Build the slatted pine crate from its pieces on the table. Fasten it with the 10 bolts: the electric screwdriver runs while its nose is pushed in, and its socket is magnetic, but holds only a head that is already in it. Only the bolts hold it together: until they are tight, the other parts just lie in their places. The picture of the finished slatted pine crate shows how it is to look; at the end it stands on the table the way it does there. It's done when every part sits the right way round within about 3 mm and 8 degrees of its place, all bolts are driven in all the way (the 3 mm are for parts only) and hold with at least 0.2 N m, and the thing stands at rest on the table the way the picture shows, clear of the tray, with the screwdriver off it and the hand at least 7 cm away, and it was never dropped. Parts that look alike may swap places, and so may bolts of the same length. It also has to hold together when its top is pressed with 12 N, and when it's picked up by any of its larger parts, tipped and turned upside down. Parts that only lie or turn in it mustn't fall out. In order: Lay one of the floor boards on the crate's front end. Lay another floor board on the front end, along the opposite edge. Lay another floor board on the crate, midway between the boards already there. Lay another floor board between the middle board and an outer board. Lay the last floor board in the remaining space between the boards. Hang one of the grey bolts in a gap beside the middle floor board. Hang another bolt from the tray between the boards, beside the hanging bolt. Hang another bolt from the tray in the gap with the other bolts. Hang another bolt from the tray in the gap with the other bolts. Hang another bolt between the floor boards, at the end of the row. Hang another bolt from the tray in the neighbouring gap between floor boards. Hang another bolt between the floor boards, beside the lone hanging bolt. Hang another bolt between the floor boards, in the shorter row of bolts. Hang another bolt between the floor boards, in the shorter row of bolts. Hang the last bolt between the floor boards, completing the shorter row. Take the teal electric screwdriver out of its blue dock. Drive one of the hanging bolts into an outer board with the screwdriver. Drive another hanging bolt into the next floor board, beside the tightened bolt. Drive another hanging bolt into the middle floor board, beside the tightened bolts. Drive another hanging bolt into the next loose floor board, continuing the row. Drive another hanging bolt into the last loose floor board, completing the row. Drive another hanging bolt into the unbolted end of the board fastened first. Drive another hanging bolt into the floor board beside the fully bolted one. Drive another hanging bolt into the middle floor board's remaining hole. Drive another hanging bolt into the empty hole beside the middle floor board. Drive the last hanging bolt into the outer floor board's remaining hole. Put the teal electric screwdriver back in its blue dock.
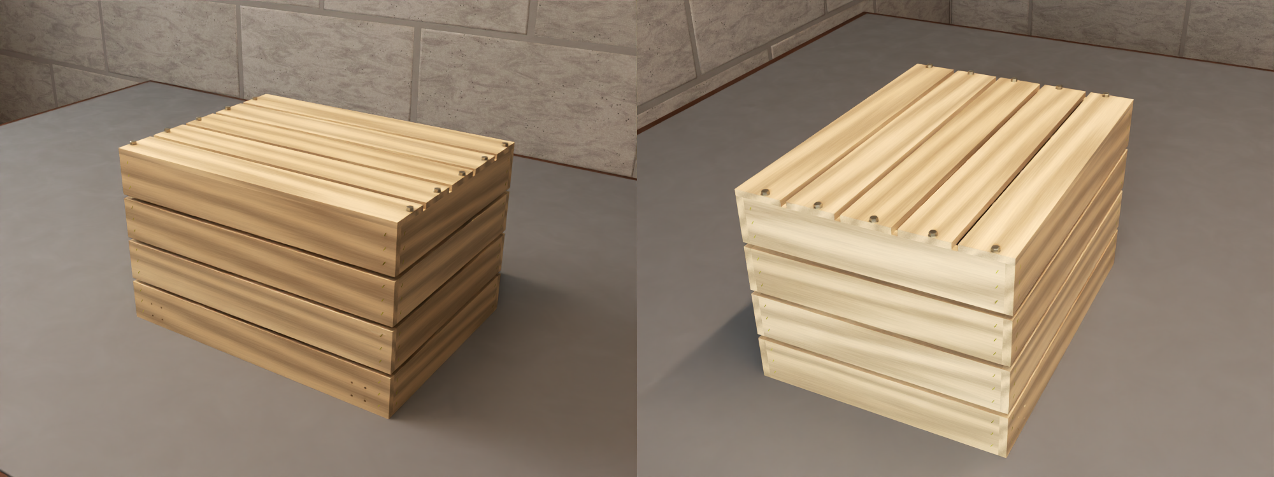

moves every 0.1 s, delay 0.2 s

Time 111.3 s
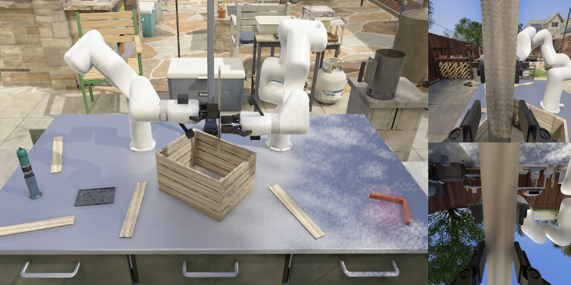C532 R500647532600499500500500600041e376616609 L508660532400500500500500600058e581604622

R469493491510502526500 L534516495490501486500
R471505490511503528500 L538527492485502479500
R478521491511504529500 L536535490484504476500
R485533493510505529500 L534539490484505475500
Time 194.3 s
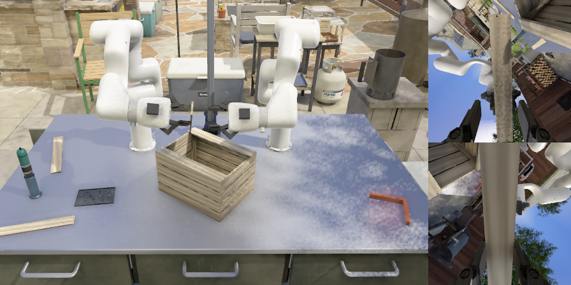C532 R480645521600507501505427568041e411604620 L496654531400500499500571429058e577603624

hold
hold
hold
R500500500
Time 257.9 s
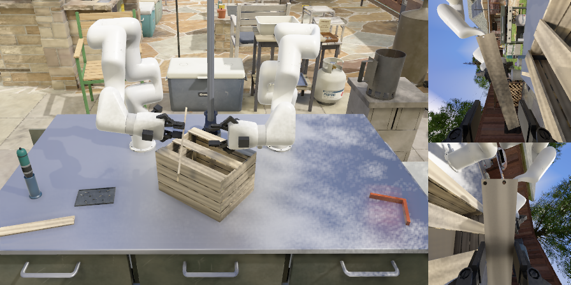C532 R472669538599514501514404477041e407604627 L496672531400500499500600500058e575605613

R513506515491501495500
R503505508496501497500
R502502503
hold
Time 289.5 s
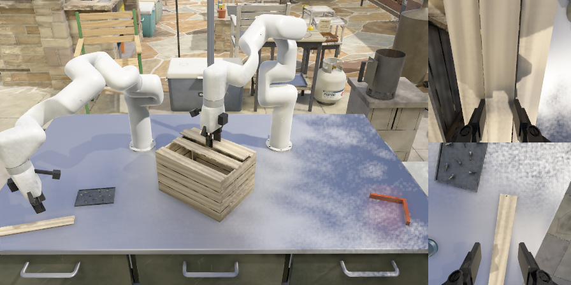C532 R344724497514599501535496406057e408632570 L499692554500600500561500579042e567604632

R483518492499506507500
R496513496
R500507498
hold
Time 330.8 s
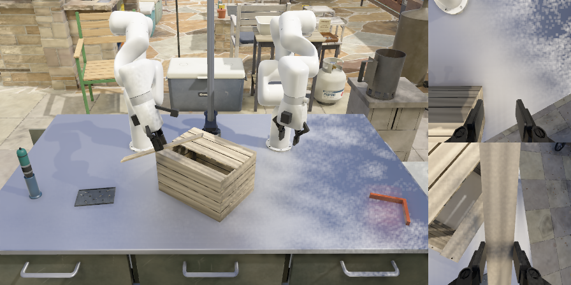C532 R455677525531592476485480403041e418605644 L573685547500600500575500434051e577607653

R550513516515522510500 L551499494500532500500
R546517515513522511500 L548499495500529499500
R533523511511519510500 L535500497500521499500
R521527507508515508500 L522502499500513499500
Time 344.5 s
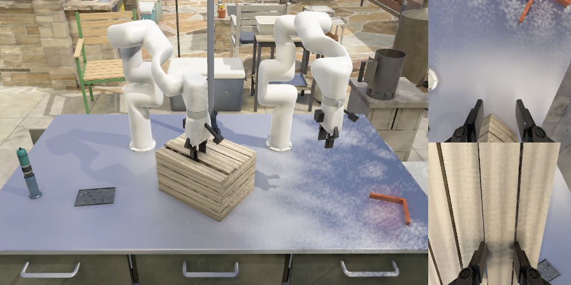C532 R484693535500600500440500420041e421605616 L603686544500600500518500402051e582606647

R500502500
R501502500
R501501501500500500515
R500501501500500500510
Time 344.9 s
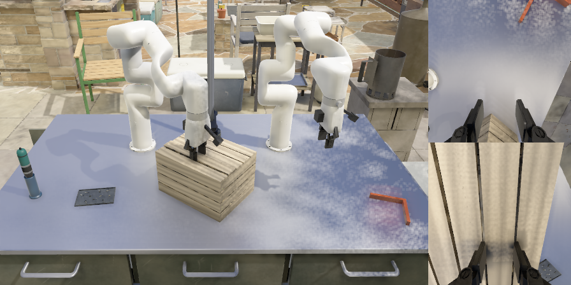C532 R484694535499600501440500420041e421605616 L603686544500600500518500402051e582606647

hold
hold
hold
hold
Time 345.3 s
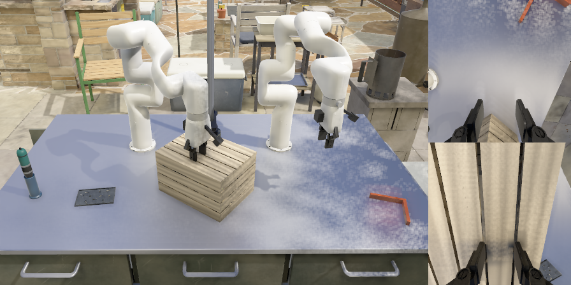C532 R484694535499600501440500420050e421605616 L603686544500600500518500402051e582606647

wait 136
R500499500
R500494500
R500487500500500500460
R495476500501494499500
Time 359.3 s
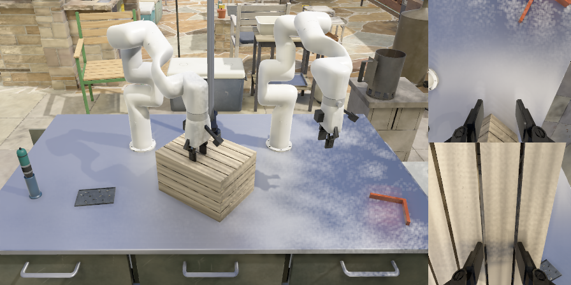C532 R484695535499600501440500420051e421605616 L603686544500600500518500402051e582606647

R487468501502486499500
R473470499502481499500
R459480499503478499500
R450493499504478498500
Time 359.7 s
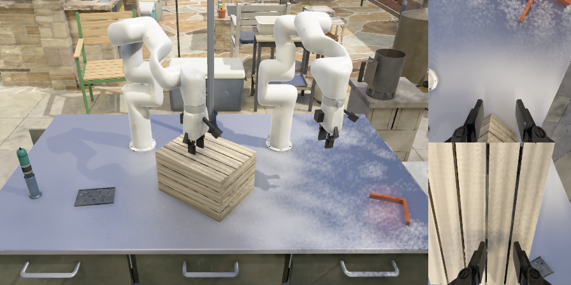C532 R482685535500600501448501415038e421604621 L603686544500600500518500402051e582606647

R450503502504478498500
R450511501503478498500
R450515499503478498500
R451519499503478498500
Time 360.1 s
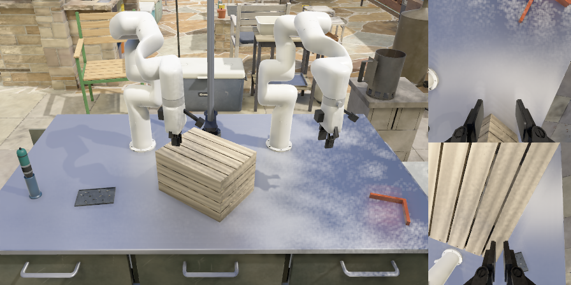C532 R462681536501600506479506402011e421604630 L603686544500600500518500402051e582606647

R454521500502478497500
R453522499502478497500
R453523498502478497500
R455524498502478497500
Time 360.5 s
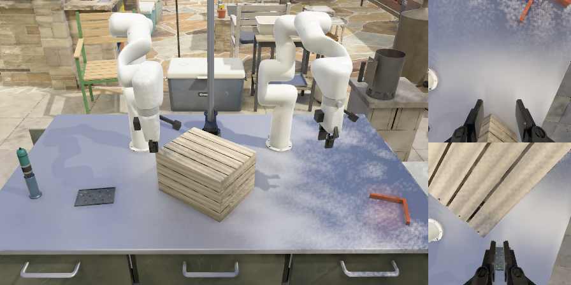C532 R441688536503599510512510401011e420604632 L603686544500600500518500402051e582606647

R454527499502478496500
R456527498502478496500
R455528497502478496500
R456530497501478496500
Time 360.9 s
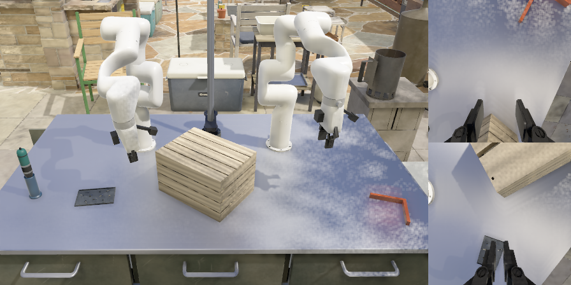C532 R421699535504599515545511411011e417603627 L603686544500600500518500402051e582606647

R457532497501478495500
R457533499501478495500
R459531499501479495500
R460531500501479495500
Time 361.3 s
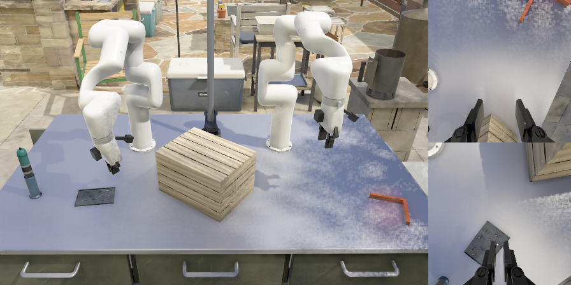C532 R402712534506598519572509432011e412604617 L603686544500600500518500402051e582606647

R462532502501479495500
R467530501500481495500
R476528501500484496500
R486521500500490498500
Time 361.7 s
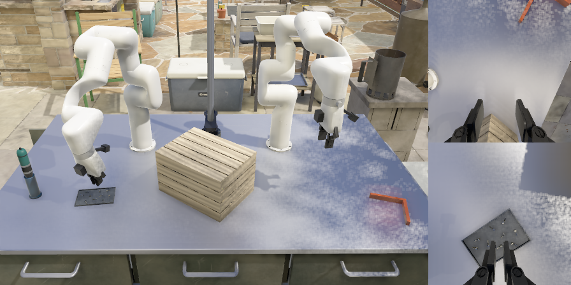C532 R384726535507597523591504458011e405608605 L603686544500600500518500402051e582606647

R495512501
R499505500
hold
hold
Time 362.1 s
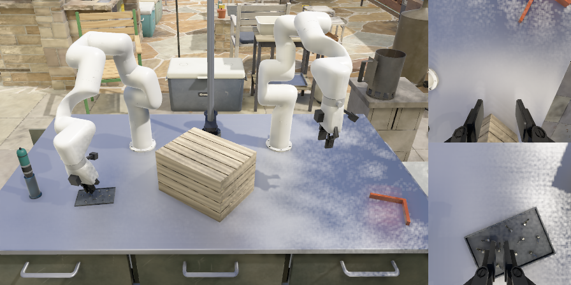C532 R377735535507597525596500473011e400611599 L603686544500600500518500402051e582606647

hold
hold
hold
hold
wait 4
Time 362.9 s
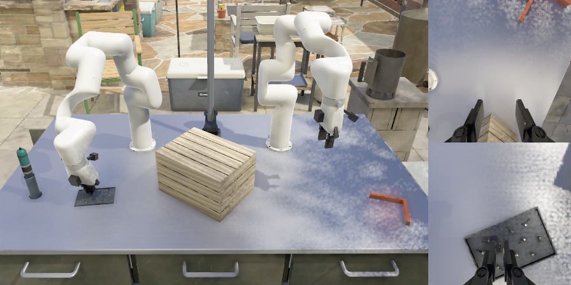C532 R377736535507597525596500473011e400611599 L603686544500600500518500402051e582606647

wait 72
R500503500
R500506501
R500508501
R500507500
R500505500
R500503500
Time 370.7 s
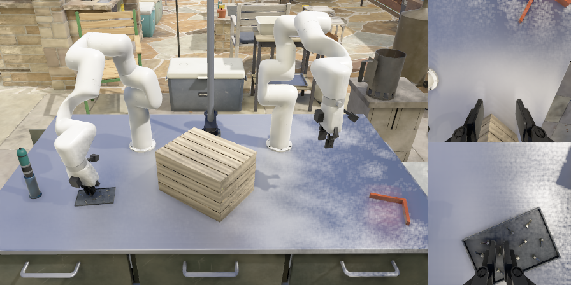C532 R377738535507597525596500473011e400611598 L603686544500600500518500402051e582606647

R500502500
hold
R500501500
R500501500500500500494
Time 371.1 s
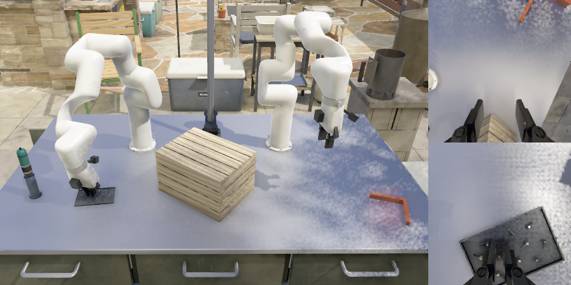C532 R377740535507597525596500473011e399612597 L603686544500600500518500402051e582606647

R500501500500500500494
R500501500500500500494
hold
hold
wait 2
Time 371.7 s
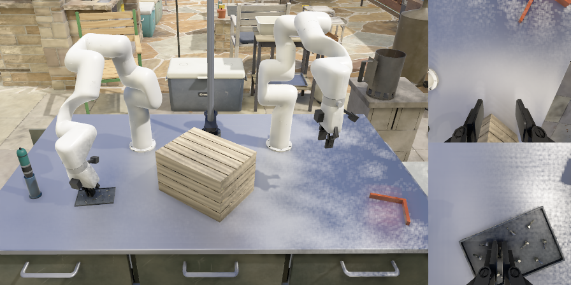C532 R377740535507597525596500473006e399612597 L603686544500600500518500402051e582606647

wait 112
R500499500
R500493501
R503484501500498500500
R514473500498494500500
R527467502498490499500
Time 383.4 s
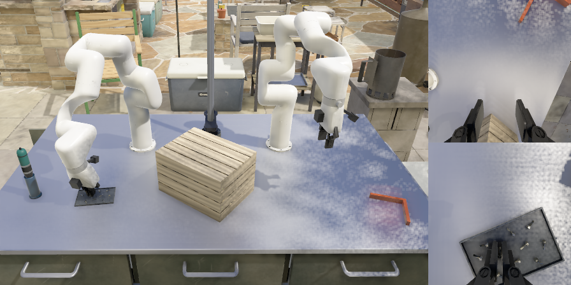C532 R377739536507597525596500473006e399611598 L603686544500600500518500402051e582606647

R534466502498487499500
R538467502498486499500
R541467500498485499500
R541466500499486499500
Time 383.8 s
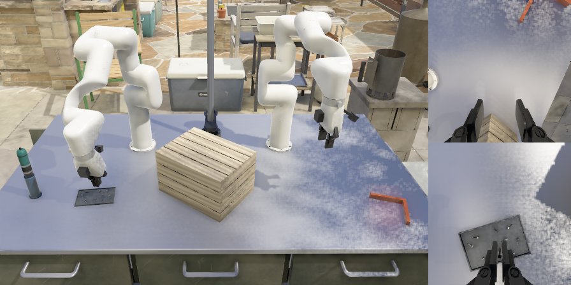C532 R387726536505597523599499486006e406607608 L603686544500600500518500402051e582606647

R541467501499486499500
R543466502498485499500
R544466502499486499500
R545467502499486500500
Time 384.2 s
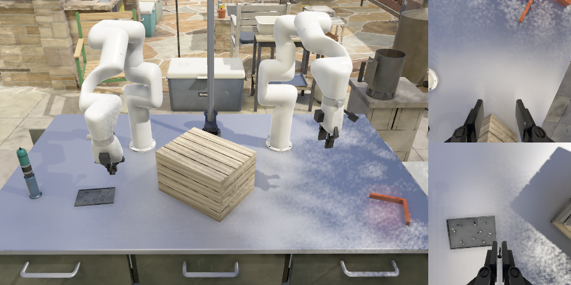C532 R405711536501598520600498508006e413604620 L603686544500600500518500402051e582606647

R545470502499486500500
R546471503499486499500
R545474503500486499500
R547475503500485500500
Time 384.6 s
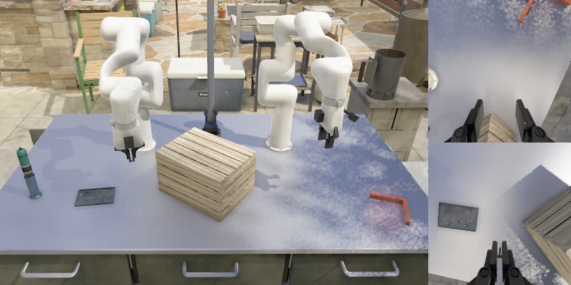C532 R424697537497598517596498530006e417603628 L603686544500600500518500402051e582606647

R546477505500486500500
R547478506499486500500
R549481504499486500500
R550485503500486500500
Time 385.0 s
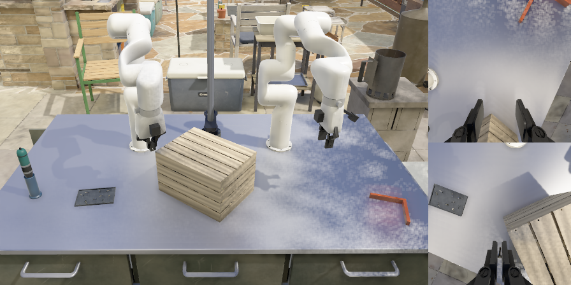C532 R444686539493599515587498549006e419603630 L603686544500600500518500402051e582606647

R549488501500486501500
R550493501500486501500
R547505503501486501500
R543517504500486500500
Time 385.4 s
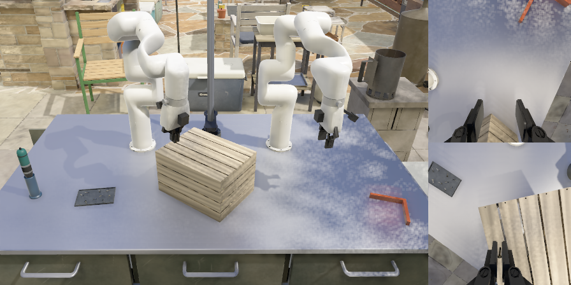C532 R466679540490599512574500567006e420604625 L603686544500600500518500402051e582606647

R528526504500488500500
R512528501500491500500
R504521500
R502511500
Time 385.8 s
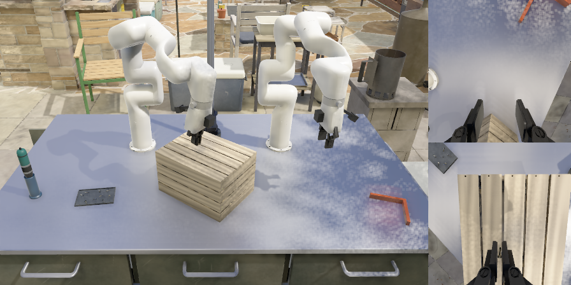C532 R483685542486599510559500581006e422605614 L603686544500600500517500402051e582606647

R500503499
R499502500
hold
hold
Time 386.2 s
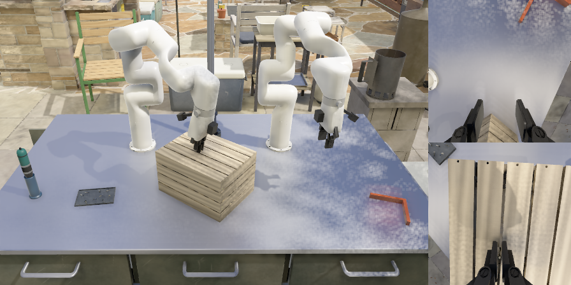C532 R485691542486599510556500583006e423606612 L603686544500600500518500402051e582606647

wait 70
R500501500
R500504501
R500507502
R500506501
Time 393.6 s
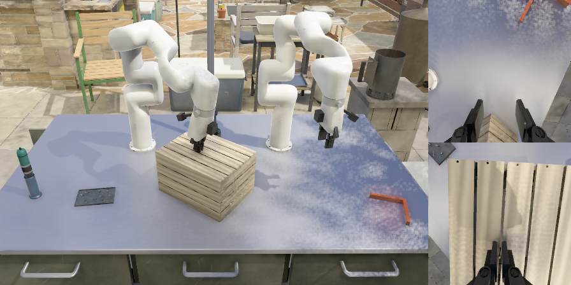C532 R485691542486599510556500583006e423606612 L603686544500600500518500402051e582606647

R500503500
hold
R500501501500500500505
hold
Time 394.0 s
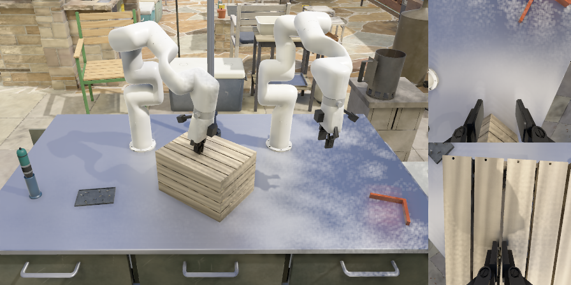C532 R485693542486599510556500583006e423606612 L603686544500600500518500402051e582606647

hold
hold
hold
hold
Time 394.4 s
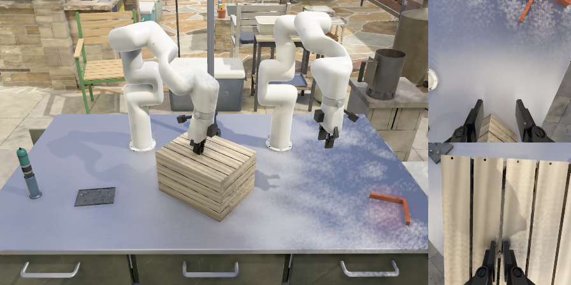C532 R485693542486599510556500583011e423606612 L603686544500600500518500402051e582606647

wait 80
R500499500
R499493500
R497486500500499500500
R489478500500497500500
R478475499500495501500
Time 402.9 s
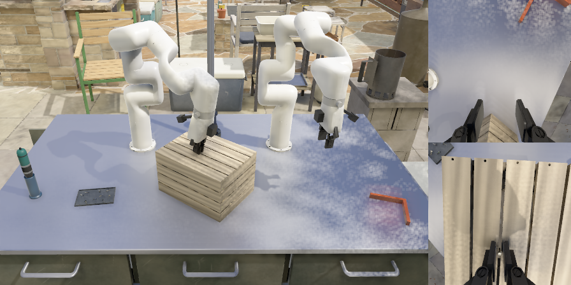C532 R484692542486599510556500583011e423606613 L603686544500600500518500402051e582606647

R465478494499493501500
R454488493500492501500
R447497492501492501500
R448502493500492501500
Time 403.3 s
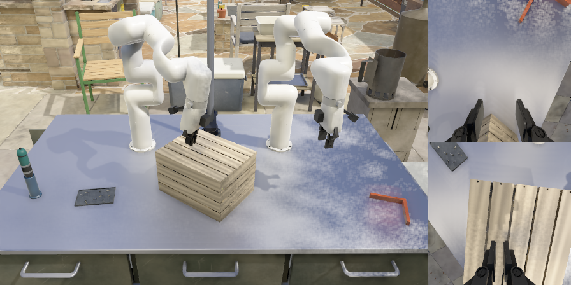C532 R475683542485599507550501587011e421604621 L603686544500600500518500402051e582606647

R449507493500492501500
R450510493500492501500
R449512493500492501500e501501513
R451513494500492501500
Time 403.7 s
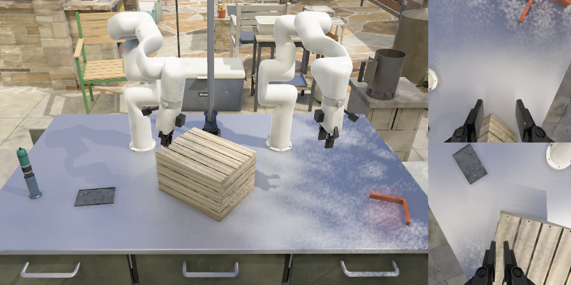C532 R453683539483598506538501592011e419604630 L603686544500600500518500402051e582606647

R450516494500492501500
R451519494500492501500
R450520493499492502500
R450521493499492502500
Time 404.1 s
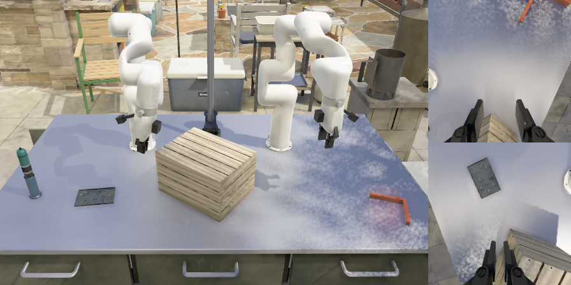C532 R431689536481598504527501596011e419604634 L603686544500600500518500402051e582606647

R453522493500492501500
R456525494500492501500
R460529497500492502500
R462532498500492502500
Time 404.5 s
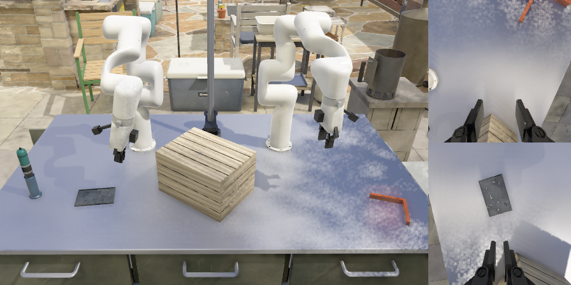C532 R409698533479598502515501599011e417603633 L603686544500600500518500402051e582606647

R462536497500492502500
R465538495499492502500
R472541495499492502500
R477545497500492501500
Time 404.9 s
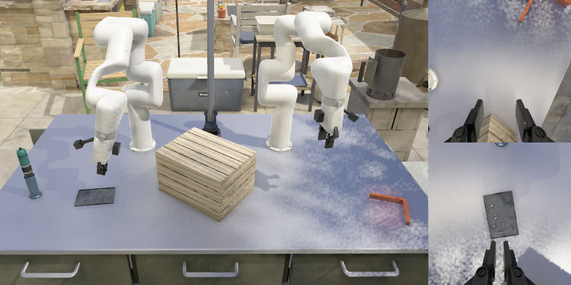C532 R392712532477597501503500600011e414603625 L603686544500600500518500402051e582606647

R486541499500493501500
R493534499499495501500
R499524498499497501500
R501512498
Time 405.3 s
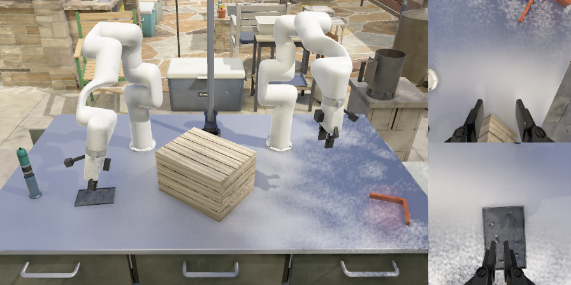C532 R381729531475597498492499600011e409605612 L603686544500600500518500402051e582606647

hold
R500502500
hold
hold
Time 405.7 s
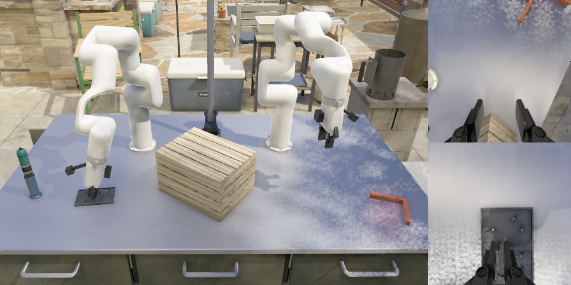C532 R381736530474597497489500599011e407607606 L603686544500600500518500402051e582606647

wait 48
R500501500
R500504499
R499506498
R499506498
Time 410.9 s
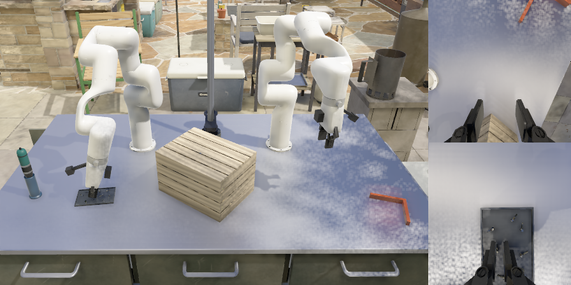C532 R381737530474597497489500599011e407607606 L603686544500600500518500402051e582606647

R499504498
R500503499
R499501499
R500502499
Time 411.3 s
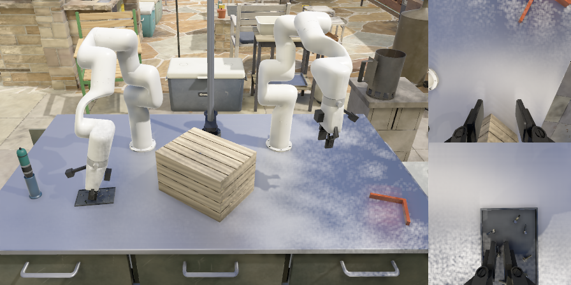C532 R381739529474597497489500599011e406608604 L603686544500600500518500402051e582606647

hold
hold
R500501500500500500489
hold
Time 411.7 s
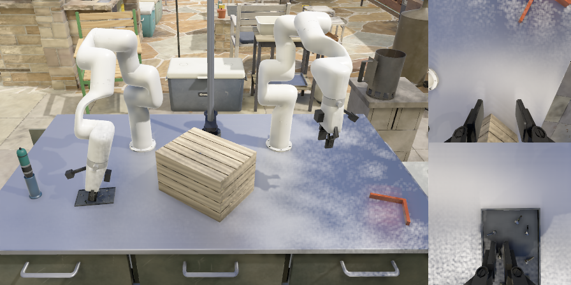C532 R381740529474597497489500599011e405608603 L603686544500600500518500402051e582606647

hold
hold
hold
hold
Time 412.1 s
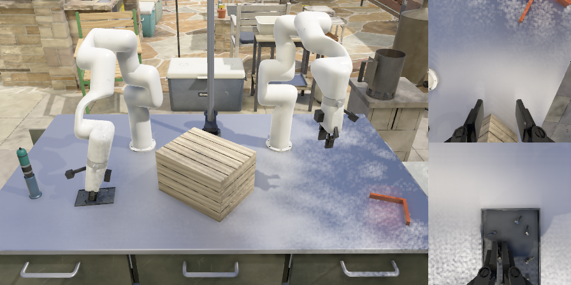C532 R381740529474597497489500599006e405608603 L603686544500600500518500402051e582606647

hold
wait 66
R500500500
R501495500
R502487499
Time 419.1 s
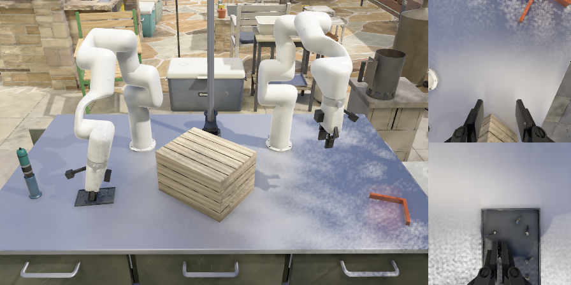C532 R381740529474597497489500599006e405608603 L603686544500600500518500402051e582606647

R511474499499503500500
R523466502500507499500
R534462504500509498500
R537462508500510498500
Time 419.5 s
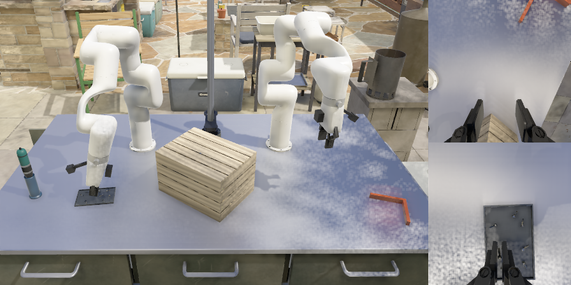C532 R384732529475597497492501600006e407607608 L603686544500600500518500402051e582606647

R540463508500510498500
R542465507500510498500
R543465507500510498500
R544465508500510499500
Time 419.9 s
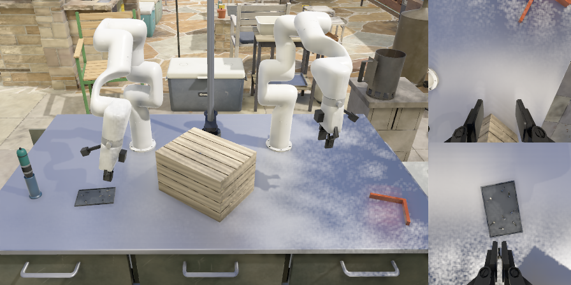C532 R400716532477597500507502600006e414604622 L603686544500600500518500402051e582606647

R545465510501510499500
R543466510501510498500
R544466509500510498500
R544468508500510499500
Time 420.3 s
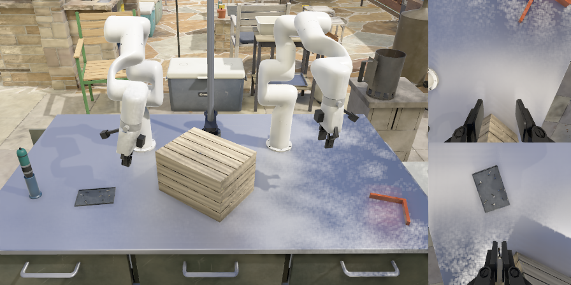C532 R419701536479598502522502598006e417603633 L603686544500600500518500402051e582606647

R547469508501510499500
R549471507501510498500
R551473507501511499500
R552474507501511499500
